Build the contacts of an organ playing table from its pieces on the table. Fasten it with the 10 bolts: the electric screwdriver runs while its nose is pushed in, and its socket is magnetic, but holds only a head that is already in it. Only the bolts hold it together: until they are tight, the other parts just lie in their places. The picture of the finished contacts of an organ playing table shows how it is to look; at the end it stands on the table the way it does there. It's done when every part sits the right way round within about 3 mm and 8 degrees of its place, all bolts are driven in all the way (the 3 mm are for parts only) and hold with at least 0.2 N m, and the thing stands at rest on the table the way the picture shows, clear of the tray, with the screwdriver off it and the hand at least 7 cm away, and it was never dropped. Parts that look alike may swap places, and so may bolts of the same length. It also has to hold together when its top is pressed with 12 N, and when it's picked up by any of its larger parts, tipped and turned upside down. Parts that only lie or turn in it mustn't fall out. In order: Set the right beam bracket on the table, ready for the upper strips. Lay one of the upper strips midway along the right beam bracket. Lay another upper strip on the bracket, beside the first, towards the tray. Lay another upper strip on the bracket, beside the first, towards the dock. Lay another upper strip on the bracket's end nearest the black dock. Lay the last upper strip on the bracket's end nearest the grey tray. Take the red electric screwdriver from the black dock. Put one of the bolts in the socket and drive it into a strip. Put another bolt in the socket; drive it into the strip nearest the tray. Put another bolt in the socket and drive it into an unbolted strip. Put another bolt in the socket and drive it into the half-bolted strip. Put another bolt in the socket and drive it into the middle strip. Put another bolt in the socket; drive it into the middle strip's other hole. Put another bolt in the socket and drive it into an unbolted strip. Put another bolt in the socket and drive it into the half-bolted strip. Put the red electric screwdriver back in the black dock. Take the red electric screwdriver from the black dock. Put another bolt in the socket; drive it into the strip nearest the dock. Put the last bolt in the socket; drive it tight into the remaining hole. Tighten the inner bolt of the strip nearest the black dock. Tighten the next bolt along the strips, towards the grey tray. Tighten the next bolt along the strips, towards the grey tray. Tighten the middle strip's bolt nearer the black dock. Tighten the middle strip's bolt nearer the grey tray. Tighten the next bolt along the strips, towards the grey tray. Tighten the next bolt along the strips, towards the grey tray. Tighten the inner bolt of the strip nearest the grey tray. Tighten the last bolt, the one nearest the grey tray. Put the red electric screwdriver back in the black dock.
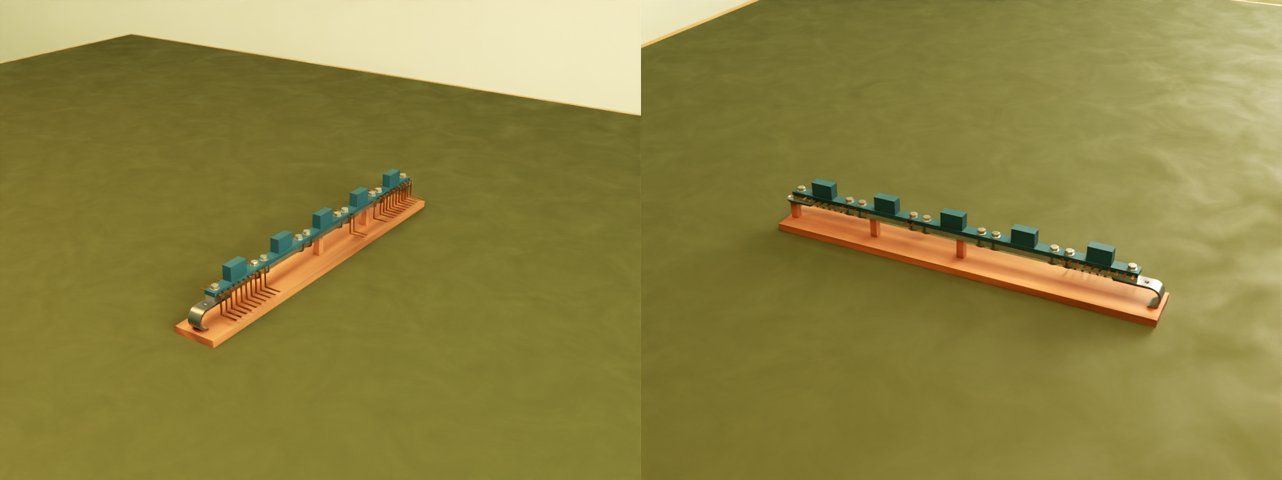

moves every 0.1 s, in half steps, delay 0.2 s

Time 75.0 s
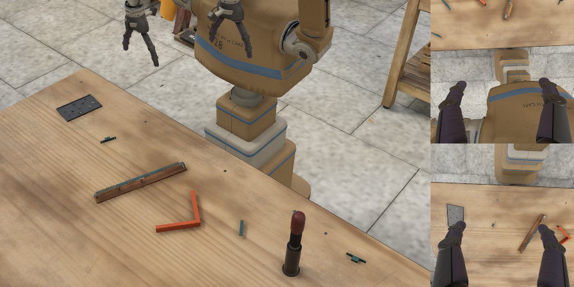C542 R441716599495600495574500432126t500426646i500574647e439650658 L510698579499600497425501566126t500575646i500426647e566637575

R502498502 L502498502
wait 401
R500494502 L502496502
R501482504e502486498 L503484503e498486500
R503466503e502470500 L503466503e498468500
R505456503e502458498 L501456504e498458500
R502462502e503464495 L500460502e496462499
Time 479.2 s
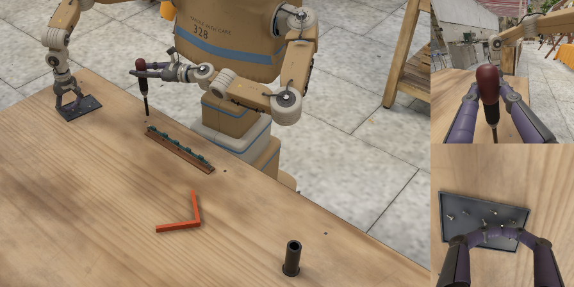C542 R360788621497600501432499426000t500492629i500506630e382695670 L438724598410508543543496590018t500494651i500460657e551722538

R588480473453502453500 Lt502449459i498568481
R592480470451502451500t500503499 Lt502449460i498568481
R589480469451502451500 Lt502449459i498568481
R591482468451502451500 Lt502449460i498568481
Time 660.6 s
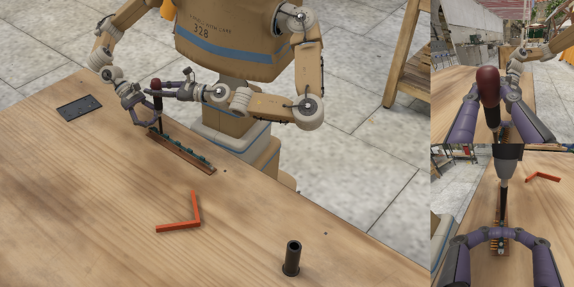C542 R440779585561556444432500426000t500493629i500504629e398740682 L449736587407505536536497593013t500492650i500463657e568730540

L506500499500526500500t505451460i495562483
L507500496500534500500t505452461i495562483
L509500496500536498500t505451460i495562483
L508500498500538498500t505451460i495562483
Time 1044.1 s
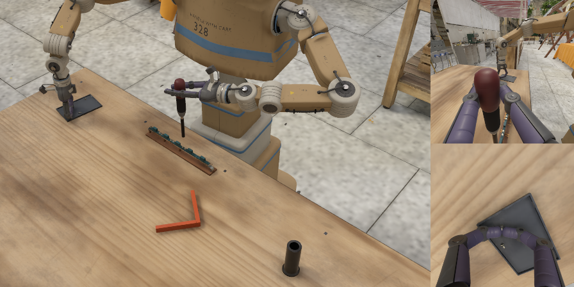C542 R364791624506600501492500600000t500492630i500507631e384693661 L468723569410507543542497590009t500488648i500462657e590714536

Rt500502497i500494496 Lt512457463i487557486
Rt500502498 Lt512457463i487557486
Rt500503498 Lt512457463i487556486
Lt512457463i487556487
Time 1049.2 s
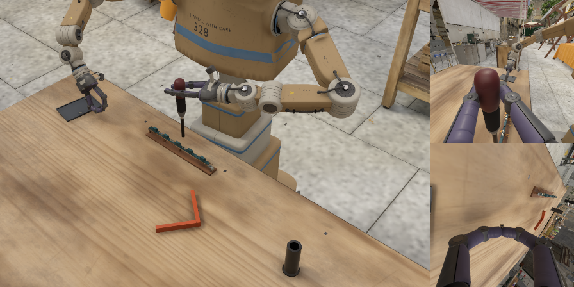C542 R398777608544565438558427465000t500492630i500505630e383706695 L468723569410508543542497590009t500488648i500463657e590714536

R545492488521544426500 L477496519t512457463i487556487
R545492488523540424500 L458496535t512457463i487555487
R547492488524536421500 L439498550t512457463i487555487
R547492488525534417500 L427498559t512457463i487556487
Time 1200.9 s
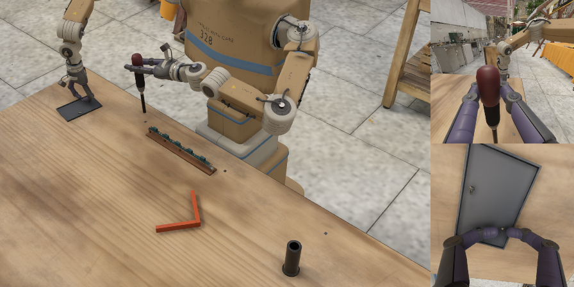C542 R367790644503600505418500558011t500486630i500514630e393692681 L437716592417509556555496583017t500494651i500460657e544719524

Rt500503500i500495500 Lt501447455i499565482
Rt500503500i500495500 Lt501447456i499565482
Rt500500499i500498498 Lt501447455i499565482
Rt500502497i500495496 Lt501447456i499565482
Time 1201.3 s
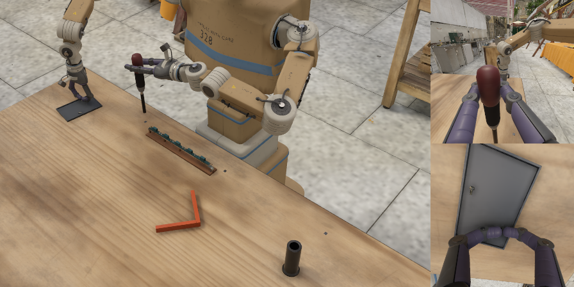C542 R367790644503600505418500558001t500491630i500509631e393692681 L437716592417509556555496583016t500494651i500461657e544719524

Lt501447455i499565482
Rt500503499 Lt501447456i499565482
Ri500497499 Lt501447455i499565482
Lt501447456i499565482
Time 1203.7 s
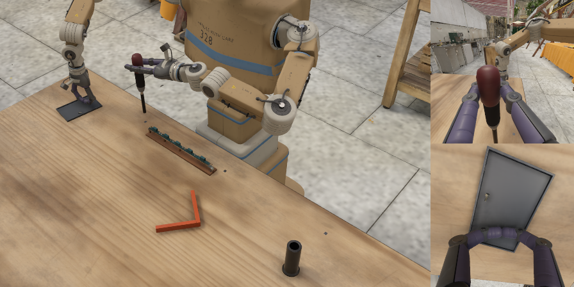C542 R370790639503600505418500558000t500492629i500506630e393692678 L437716592417509556555496583016t500494651i500461657e544719524

Lt501447455i499565483
R504494501 Lt501447456i499565483
R505488505 Lt501447455i499565483
R505486505 Lt501447456i499566483
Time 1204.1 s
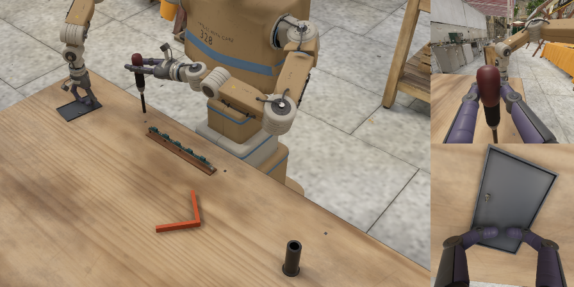C542 R371791639503600505418500558013t500485630i500515631e393692678 L437716592417509556555496583016t500494651i500461657e544719524

R505486505 Lt501447455i499566482
R505490505 Lt501447456i499566482
Lt501447455i499567482
Lt501447456i499566482
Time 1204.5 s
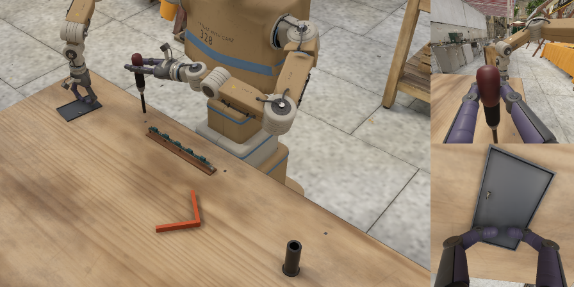C542 R371789639503600505418500558014t500485630i500515631e393691679 L437716592417509556555496583017t500494651i500460657e544719524

Lt501447455i499566482
Lt501447456i499566482
Lt501447455i499566482
Lt501447456i499566482
Lt501447455i499566482
Lt501447456i499565482
Lt501447455i499565482
Lt501447456i499565482
Lt501447455i499565482
Lt501447456i499565482
Lt501447455i499565482
Lt501447456i499565482
Lt501447455i499565482
Lt501447456i499565482
Lt501447455i499565482
Lt501447456i499565482
Lt501447455i499565482
Lt501447456i499565483
Lt501447455i499565483
Lt501447456i499565483
Lt501447455i499566482
Lt501447456i499566482
Lt501447455i499566482
Lt501447456i499566482
Lt501447455i499565482
Lt501447456i499565482
Lt501447455i499565482
Lt501447456i499565482
Lt501447455i499565482
Lt501447456i499565482
Lt501447455i499565482
Lt501447456i499565482
Lt501447455i499565482
Lt501447456i499565483
Lt501447455i499565483
Lt501447456i499565483
Lt501447455i499566482
Lt501447456i499566482
Lt501447455i499566482
Lt501447456i499566482
Lt501447455i499565482
Lt501447456i499565482
Lt501447455i499565482
Lt501447456i499565482
Lt501447455i499565482
Lt501447456i499565482
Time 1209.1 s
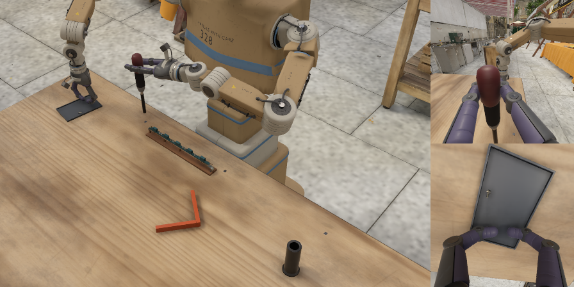C542 R371789640503600505418500558014t500485630i500515631e393691679 L437716592417509556555496583017t500494651i500460657e544719524

Lt501447455i499565482
Lt501447456i499565482
Lt501447455i499565483
Lt501447456i499565483
Lt501447455i499565483
Lt501447456i499566482
Lt501447455i499566482
Lt501447456i499566482
Lt501447455i499566482
Lt501447456i499565482
Lt501447455i499565482
Lt501447456i499565482
Lt501447455i499565482
R502494500500502500500 Lt501447456i499565482
R502490500500506500500 Lt501447455i499565482
R504486499500512500500 Lt501447456i499565482
R506488499500536500500 Lt501447455i499565482
R506492499500564500500 Lt501447456i499565482
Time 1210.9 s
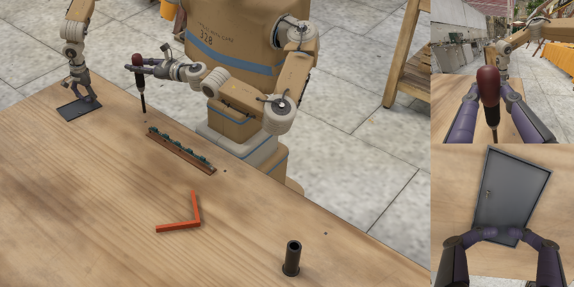C542 R371788640504600505420500560014t500485630i500515631e393691679 L437716592417509556555496583016t500494651i500461657e544719524

R506496499500580500500 Lt501447455i499565482
R507496496500584502500 Lt501447456i499565483
R509496496502588500500 Lt501447455i499565483
R507496496500590500500 Lt501447456i499565483
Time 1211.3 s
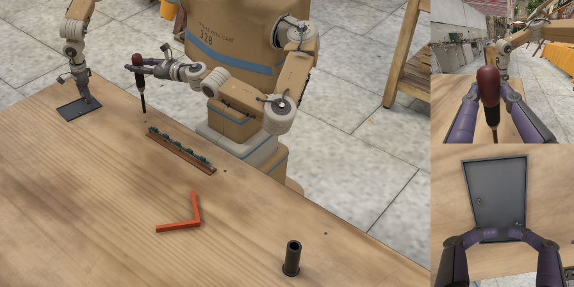C542 R374787640505600502455500589014t500485630i500515631e393692680 L437716592417509556555496583016t500494651i500461657e544719524

R507498496500590500500 Lt501447455i499566482
R507498496500590500500 Lt501447456i499566482
R507498496500588500500e500506490 Lt501447455i499566482
R507496496500592500500 Lt501447456i499566482
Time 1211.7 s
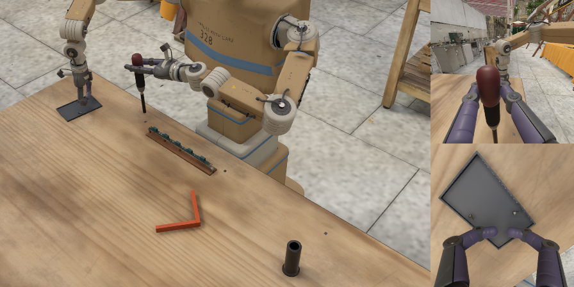C542 R378787639506600499517500599014t500485630i500515631e392695681 L437716592417509556555496583017t500493651i500460657e544719524

R507496494500588500500 Lt501447455i499565482
R507498496502586500500 Lt501447456i499565482
R507496496500588500500e500504490 Lt501447455i499565482
R507496496500590500500 Lt501447456i499565482e495506497
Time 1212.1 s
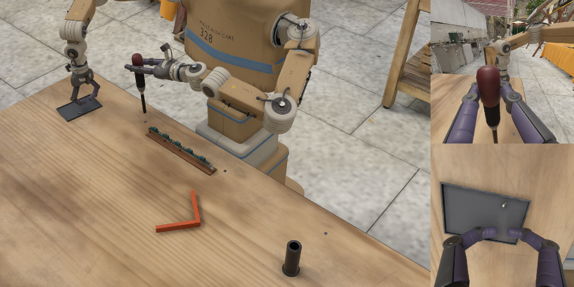C542 R381787636504600495573500568014t500485630i500515631e393696680 L437716592417509556555496583016t500493651i500461657e544718524

R507498496500588500500e500502490 Lt501447455i499565482
R508500498502590500500e499494488 Lt501447456i499565482
R507492494500588502500 Lt501447455i499565482
R507498496500590500500 L504500501t501447456i499565482
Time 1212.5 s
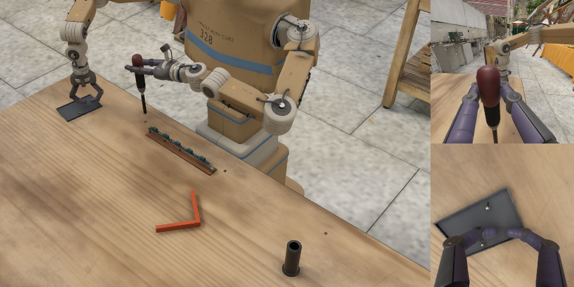C542 R382787632501600494599500511014t500485630i500515631e392698680 L437716592417509556555496583016t500494651i500461657e544719524

R505494495500588500500e502496489 Lt501447455i499565482
R506498499500588500500 Lt501447456i499565483e500496502
R507496496500588500500 Lt501447455i499565483
R507494496500590500500 Lt501447456i499565483
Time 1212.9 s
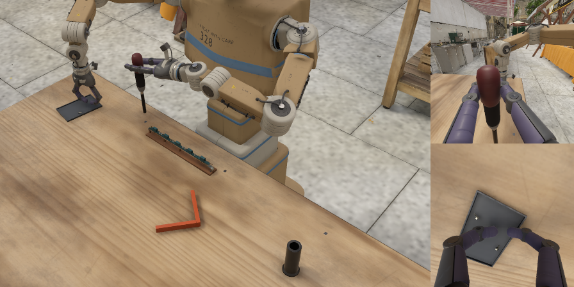C542 R382787629496600495586500449014t500485630i500515631e392697679 L437716592417509556556496583016t500494651i500461657e543720524

R508500498500588500500e500506492 Lt501447455i499566482
R505498497500588500500 Lt501447456i499566482
R507496494500590500500 Lt501447455i499566482
R507498496500590500500e500500492 Lt501447456i499566482
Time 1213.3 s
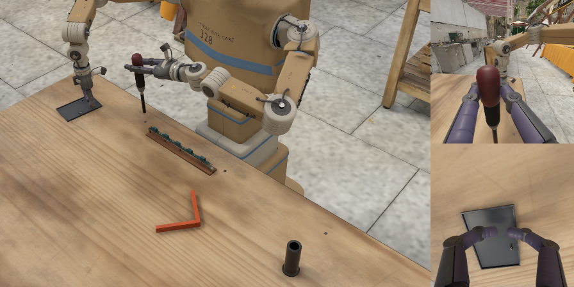C542 R380787627494600498538500407014t500485630i500515631e393697678 L437716592417509556555496583016t500493651i500460657e544719524

R507496496500588500500 Lt501447455i499565482
R507496496500588500500e500498492 Lt501447456i499565482
R507494496500588500500e502494491 Lt501447455i499565482
R507496496500588500500 Lt501447456i499565482e502494502
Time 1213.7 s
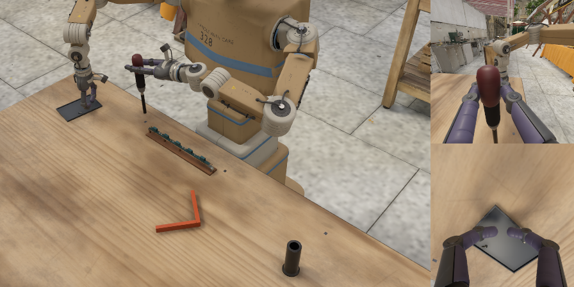C542 R378787626494600502474500403014t500485630i500515631e393697678 L437716592417509556555496583016t500493651i500461657e544720524

R508496498500574500500 Lt501447455i499565482
R506498499500554500500 Lt501447456i499565482
R504498501500530500500 Lt501447455i499565482
R502496500 Lt501447456i499565482
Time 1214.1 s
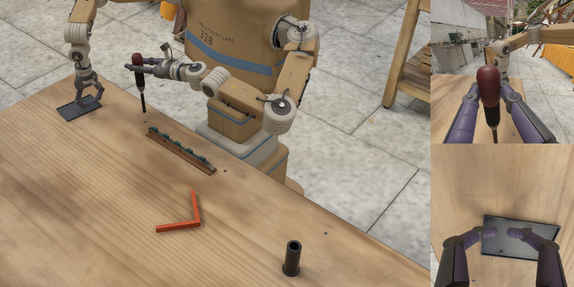C542 R377787628496600505426500433014t500485630i500515631e393696677 L437716592417509556555496583016t500494651i500461657e544719524

Lt501447455i499565482
Lt501447456i499565482
Lt501447455i499565482
Lt501447456i499565482
Lt501447455i499565482
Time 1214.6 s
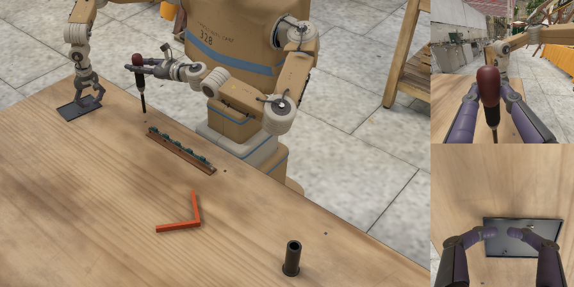C542 R377787628496600505421500439014t500485630i500515631e393697677 L437716592417509556555496583016t500494651i500461657e544719524

Lt501447456i499565482
Lt501447455i499565482
Lt501447456i499565483
Lt501447455i499565483
Lt501447456i499565483
Lt501447455i499566482
Lt501447456i499566482
Lt501447455i499566482
Lt501447456i499566482
Lt501447455i499565482
Lt501447456i499565482
Lt501447455i499565482
Lt501447456i499565482
Lt501447455i499565482
Lt501447456i499565482
Lt501447455i499565482
Lt501447456i499565482
Lt501447455i499565482
Lt501447456i499565482
Lt501447455i499565482
Lt501447456i499565482
Lt501447455i499565482
Lt501447456i499565483
Lt501447455i499565483
Lt501447456i499565483
Lt501447455i499566482
Lt501447456i499566482
Lt501447455i499566482
Lt501447456i499566482
Lt501447455i499565482
Lt501447456i499565482
Lt501447455i499565482
Lt501447456i499565482
Lt501447455i499565482
Lt501447456i499565482
Lt501447455i499565482
Lt501447456i499565482
Lt502447455i499565482
Lt502447456i499565482
Lt502447455i499565482
Lt502447456i499565482
Lt502447455i499565482
Lt502447456i499565482
Lt502447455i499565482
Lt502447456i499565482
Lt502447455i499565482
Lt502447456i499565482
Lt502447455i499565482
Lt502447456i499565482
Lt502447455i499565482
Lt502447456i499565482
Lt502447455i499565482
Lt502447456i499565482
Lt502447455i499565482
Lt502447456i499565482
R501496504 Lt502447455i499565482
R496494509 Lt502447456i499565482
R486494519 Lt502447455i498565482
R477496527 Lt502447456i498565482
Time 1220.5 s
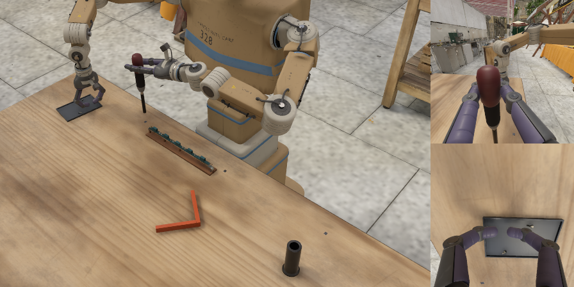C542 R377787628496600505421500439014t500485630i500515631e393697677 L437716592417509556555496583016t500493651i500461657e544719524

R474498532500500502500 Lt502447455i498565482
R473498534 Lt502447456i498565482
R471498535 Lt502447455i498565482
R474498532 Lt502447456i498565483
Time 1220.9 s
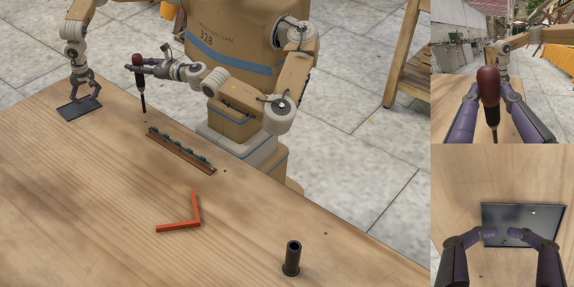C542 R372787634496600505421500439014t500485630i500515631e392697681 L437716592417509556555496583016t500493651i500461657e544719524

R481498527 Lt502447455i498565483
R487496517 Lt502447456i498565483
R496496509 Lt502447455i498566482
R501496504 Lt502447456i498566482
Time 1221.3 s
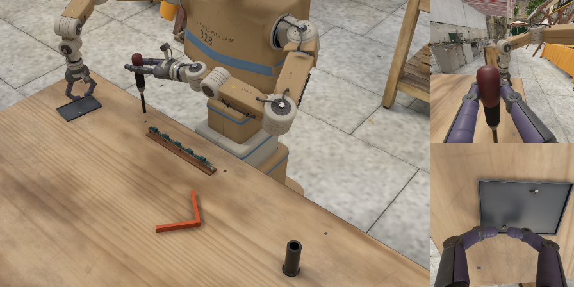C542 R366787640496600505421500439014t500485630i500515631e392697685 L437716592417509556555496583017t500493651i500460657e544719524

Lt502447455i498566482
Lt502447456i498566482
Lt502447455i498565482
Lt502447456i498565482
Lt502447455i498565482
Lt502447456i498565482
Lt502447455i498565482
Lt502447456i498565482
Lt502447455i498565482
Lt502447456i498565482
Lt502447455i498565482
Lt502447456i498565482
Lt502447455i498565482
Lt502447456i498565482
Lt502447455i498565482
Lt502447456i498565482
Lt502447455i498565482
Lt502447456i498565482
Lt502447455i498565482
Lt502447456i498565482
Lt502447455i498565482
Lt502447456i498565483
Lt502447455i498565483
Lt502447456i498565483
Lt502447455i498566482
Lt502447456i498566482
Lt502447455i498566482
Lt502447456i498566482
Lt502447455i498565482
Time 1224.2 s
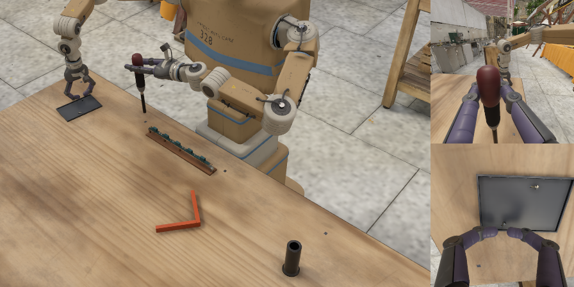C542 R366787641496600505421500439014t500485630i500515631e392697686 L437716592417509556555496583016t500493651i500461657e544719524

Lt502447456i498565482
Lt502447455i498565482
Lt502447456i498565482
Lt502447455i498565482
Lt502447456i498565482
Lt502447455i498565482
Lt502447456i498565482
Lt502447455i498565482
Lt502447456i498565482
Lt502447455i498565482
Lt502447456i498565482
Lt502447455i498565482
Lt502447456i498565482
Lt502447455i498565482
Lt502447456i498565482
Lt502447455i498565482
Lt502447456i498565482
Lt502447455i498565482
Lt502447456i498565482
Lt502447455i498565482
Lt502447456i498565482
Lt502447455i498565482
Lt502447456i498565482
Lt502447455i498565482
Lt502447456i498565482
Lt502447455i498565482
Lt502447456i498565482
Lt502447455i498565482
Lt502447456i498565482
Lt502447455i498565482
Lt502447456i498565482
Lt502447455i498565482
Lt502447456i498565482
Lt502447455i498565482
Lt502447456i498565482
Lt502447455i498565482
Lt502447456i498565482
Lt502447455i498565482
Lt502447456i498565482
Lt502447455i498565482
Lt502447456i498565482
Lt502447455i498565482
Lt502447456i498565482
Lt502447455i498565482
Lt502447456i498565482
Lt502447455i498565482
Lt502447456i498565482
Lt502447455i498565482
Lt502447456i498565482
Lt502447455i498565482
Lt502447456i498565482
Lt502447455i498565482
Lt502447456i498565482
Lt502447455i498565482
Lt502447456i498565482
Lt502447455i498565482
Lt502447456i498565482
Lt502447455i498565482
Lt502447456i498565482
Lt502447455i498565482
Lt502447456i498565482
Lt502447455i498565482
Lt502447456i498565482
Lt502447455i498565482
Lt502447456i498565482
Lt502447455i498565482
Lt502447456i498565482
Lt502447455i498565482
R502492500500504500500 Lt502447456i498565482
R502484500500510500500 Lt502447455i498565482
R502480500500514500500 Lt502447456i498565482
R504480501500518500500 Lt502447455i498565482
R504490499500518502500e501492494 Lt502447456i498565482
R502504500500512502500 Lt502447455i498565482
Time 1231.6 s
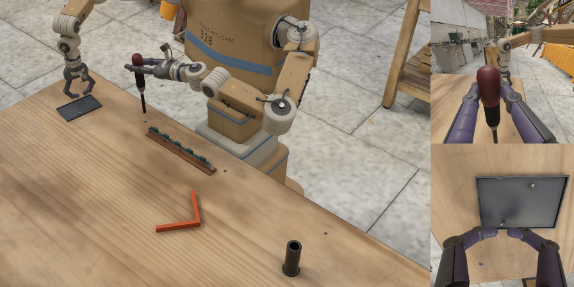C542 R365785641496600505417500444014t500485630i500515631e392697686 L437716592417509556555496583016t500493651i500461657e544719524

R502512502500506500500 Lt502447456i498565482
R502510500 Lt502447455i498565482
R504508501 Lt502447456i498565482
Lt502447455i498565482
